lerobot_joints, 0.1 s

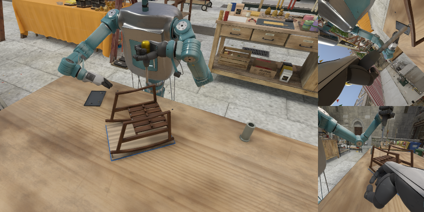R joints 72 16 -51 66 106 -90 -27, 486 -18 130, -60 18 -78, 17 98 10, 0, tips 18 36 106, 18 58 108, 6 43 74. L joints 58 39 -3 99 116 -74 -125, 564 208 392, 79 -62 -3, 62 79 -1, 0, tips 35 -63 103, 20 -36 70, 6 -35 69. Torso joints 217. Base. Camera 1086 590 678, -68 -34 -65, -46 89 1
{"right_j1.pos": 71.9, "right_j2.pos": 15.8, "right_j3.pos": -50.7, "right_j4.pos": 66.4, "right_j5.pos": 105.6, "right_j6.pos": -89.6, "right_j7.pos": -26.7, "right_grip.pos": 0, "right_thumb_x.pos": 17.8, "right_thumb_y.pos": 36.2, "right_thumb_z.pos": 106.2, "right_index_x.pos": 18.3, "right_index_y.pos": 58.0, "right_index_z.pos": 108.3, "right_middle_x.pos": 5.9, "right_middle_y.pos": 43.2, "right_middle_z.pos": 73.6, "left_j1.pos": 57.6, "left_j2.pos": 39.4, "left_j3.pos": -3.0, "left_j4.pos": 99.1, "left_j5.pos": 116.2, "left_j6.pos": -73.5, "left_j7.pos": -125.0, "left_grip.pos": 0, "left_thumb_x.pos": 35.4, "left_thumb_y.pos": -62.8, "left_thumb_z.pos": 103.0, "left_index_x.pos": 19.7, "left_index_y.pos": -35.9, "left_index_z.pos": 69.6, "left_middle_x.pos": 6.0, "left_middle_y.pos": -35.3, "left_middle_z.pos": 68.6, "t1.pos": 217.0, "forward.pos": 0.0, "left.pos": 0.0, "turn_left.pos": 0.0}

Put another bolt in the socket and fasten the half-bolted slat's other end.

{"right_j1.pos": 74.8, "right_j2.pos": 15.9, "right_j3.pos": -54.4, "right_j4.pos": 66.9, "right_j5.pos": 102.0, "right_j6.pos": -92.7, "right_j7.pos": -45.9, "right_grip.pos": 1, "right_thumb_x.pos": 17.8, "right_thumb_y.pos": 35.5, "right_thumb_z.pos": 106.4, "right_index_x.pos": 18.3, "right_index_y.pos": 58.5, "right_index_z.pos": 107.5, "right_middle_x.pos": 5.8, "right_middle_y.pos": 43.5, "right_middle_z.pos": 74.0, "left_j1.pos": 56.8, "left_j2.pos": 40.5, "left_j3.pos": -0.5, "left_j4.pos": 89.5, "left_j5.pos": 119.4, "left_j6.pos": -80.6, "left_j7.pos": -133.2, "left_grip.pos": 0, "left_thumb_x.pos": 34.4, "left_thumb_y.pos": -64.5, "left_thumb_z.pos": 102.5, "left_index_x.pos": 21.6, "left_index_y.pos": -45.9, "left_index_z.pos": 55.7, "left_middle_x.pos": 6.4, "left_middle_y.pos": -47.2, "left_middle_z.pos": 58.6, "t1.pos": 217.2, "forward.pos": 0.0, "left.pos": 0.0, "turn_left.pos": 0.0}
